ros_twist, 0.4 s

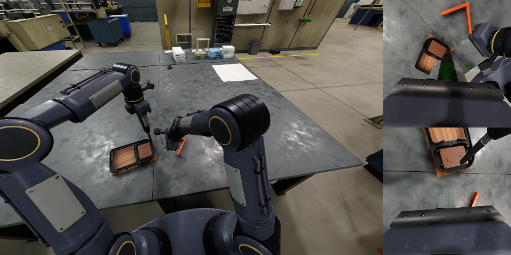R 482 66 108, 21 45 -87, 96 5 26, 0. L 517 140 272, 0 0 -100, -75 -66 0, 30. Base. Head -9 46. Camera 52 -12 685, 68 -11 -72, -16 -99 0

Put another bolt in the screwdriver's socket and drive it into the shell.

right_twist: {linear: {x: 0.021, y: -0.229, z: 0.029}, angular: {x: -0.38, y: -0.26, z: 0.75}}
right_gripper: {position: 0.014}
left_twist: {linear: {x: -0.047, y: -0.033, z: 0.022}, angular: {x: 0.00, y: -0.01, z: 0.00}}
left_gripper: {position: 0.000}
cmd_vel: {linear: {x: 0.000, y: 0.000}, angular: {z: 0.000}}
head: {pan: 0.00, tilt: 0.00}
